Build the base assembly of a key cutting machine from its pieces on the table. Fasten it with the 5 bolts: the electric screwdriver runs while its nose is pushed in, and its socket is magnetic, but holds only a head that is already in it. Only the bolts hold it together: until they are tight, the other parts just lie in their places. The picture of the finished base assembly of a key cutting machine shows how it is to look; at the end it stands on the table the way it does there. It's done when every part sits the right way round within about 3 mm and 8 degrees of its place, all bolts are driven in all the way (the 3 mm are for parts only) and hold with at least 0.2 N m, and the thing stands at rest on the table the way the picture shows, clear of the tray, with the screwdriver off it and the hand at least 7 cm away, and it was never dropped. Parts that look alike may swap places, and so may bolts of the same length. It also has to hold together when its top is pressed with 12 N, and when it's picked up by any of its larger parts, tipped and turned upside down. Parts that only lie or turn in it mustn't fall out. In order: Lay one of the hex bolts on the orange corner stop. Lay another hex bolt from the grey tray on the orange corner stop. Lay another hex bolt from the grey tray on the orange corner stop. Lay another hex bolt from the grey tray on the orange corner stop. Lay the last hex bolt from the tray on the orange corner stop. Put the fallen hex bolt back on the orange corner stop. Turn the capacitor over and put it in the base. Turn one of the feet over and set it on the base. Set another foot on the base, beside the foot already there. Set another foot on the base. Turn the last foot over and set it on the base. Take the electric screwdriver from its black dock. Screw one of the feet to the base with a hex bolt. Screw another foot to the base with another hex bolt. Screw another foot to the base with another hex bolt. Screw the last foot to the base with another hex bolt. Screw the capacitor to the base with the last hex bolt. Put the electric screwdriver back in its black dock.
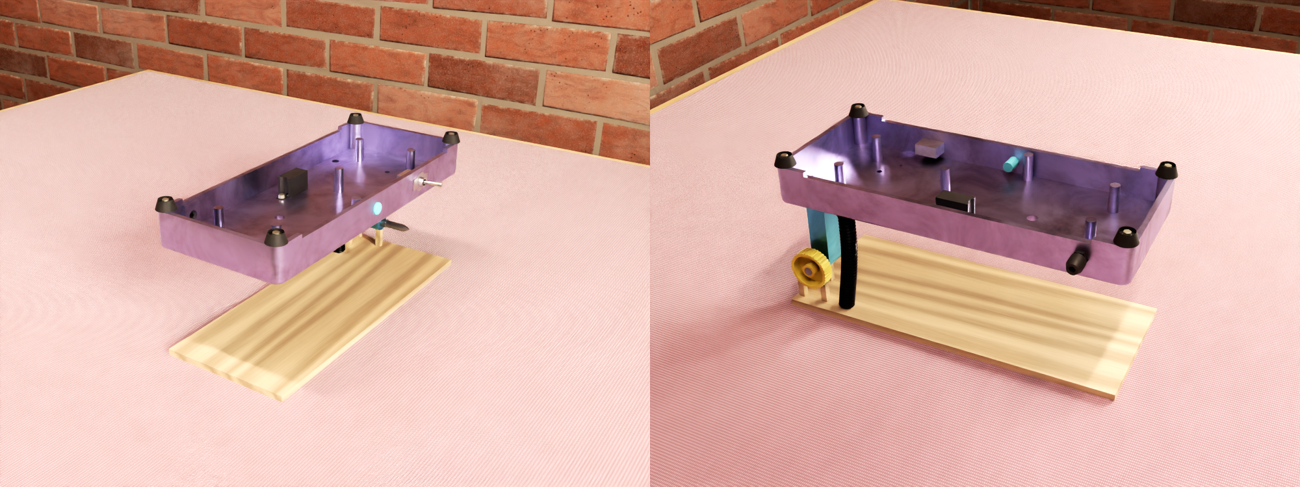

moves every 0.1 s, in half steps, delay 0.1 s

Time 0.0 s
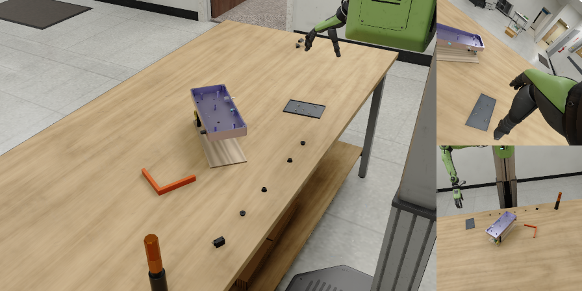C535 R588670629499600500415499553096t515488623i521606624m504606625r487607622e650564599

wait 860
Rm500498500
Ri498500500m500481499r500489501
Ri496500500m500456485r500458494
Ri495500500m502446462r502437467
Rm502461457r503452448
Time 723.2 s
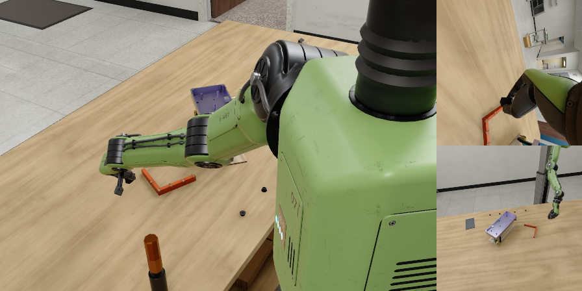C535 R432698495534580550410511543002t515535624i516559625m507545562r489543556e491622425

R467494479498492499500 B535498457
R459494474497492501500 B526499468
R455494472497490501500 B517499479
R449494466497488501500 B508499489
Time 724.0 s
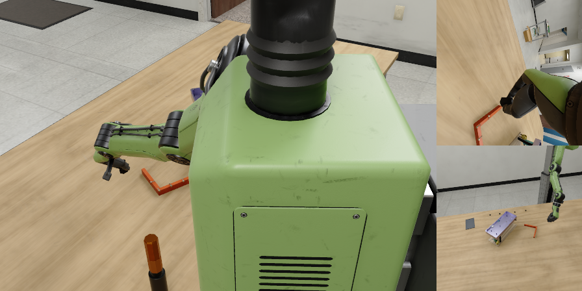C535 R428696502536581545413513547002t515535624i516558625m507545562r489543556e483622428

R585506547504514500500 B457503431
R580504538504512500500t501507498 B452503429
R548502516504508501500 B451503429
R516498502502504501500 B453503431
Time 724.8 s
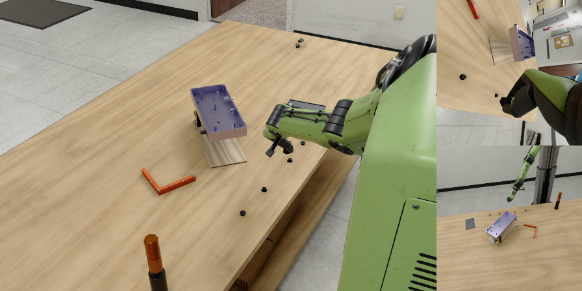C535 R547697520553581526443511581002t516535624i516559625m507545562r489543556e562621430

R407492487496486500500
R409494487496486500500
R437496491497490501500
R475498493
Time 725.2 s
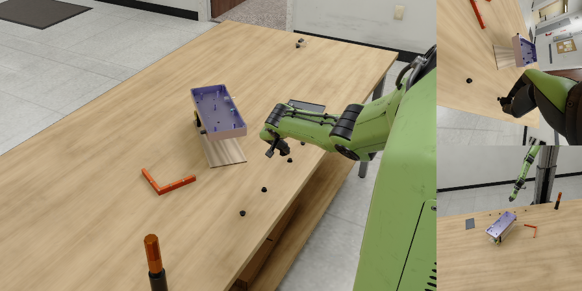C535 R538696516550582528436513576002t516535624i516559625m507545562r489543556e561622427

hold
hold
hold
hold
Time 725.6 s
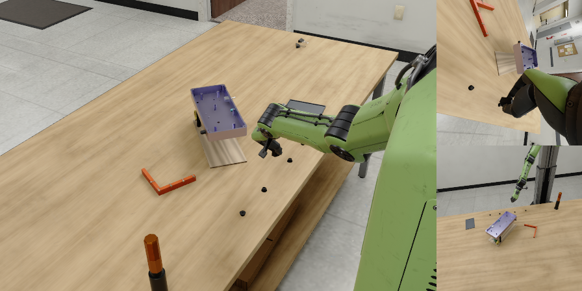C535 R535696515549582528435513575002t516535624i516559625m507545562r489543556e559622427

R500500500
R503498499500500500500 B500500500
Rt500507498
R500500500
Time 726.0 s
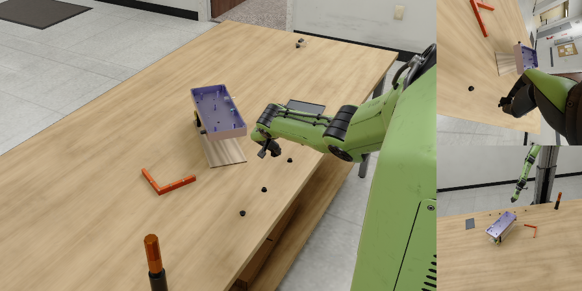C535 R535696515549582528435513575002t516535624i516559625m507545562r489543556e559622427

hold
hold
hold
hold
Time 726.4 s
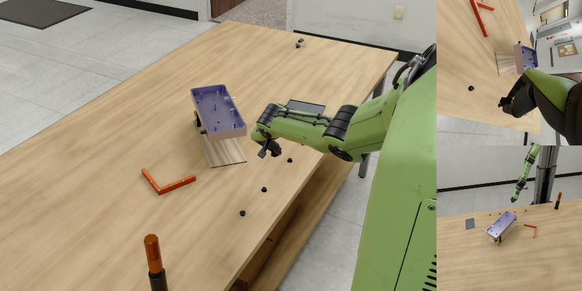C535 R534696515549582528435513575002t515535624i516559625m507545562r489543556e559622427

hold
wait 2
R498500499
R493504495500500504500
R485508490502502511500
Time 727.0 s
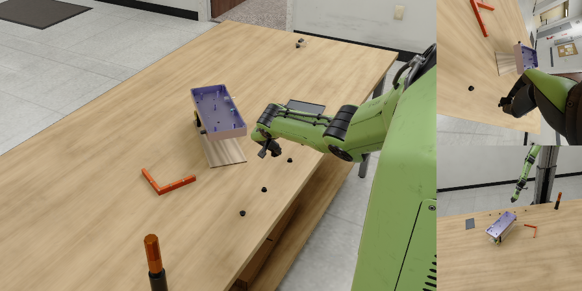C535 R534696515549582528435513575002t515535624i516559625m507545562r489543556e559622427

R478510483504506518500
R472510479504508523500
R463512473503510527500
R458512469500510530500
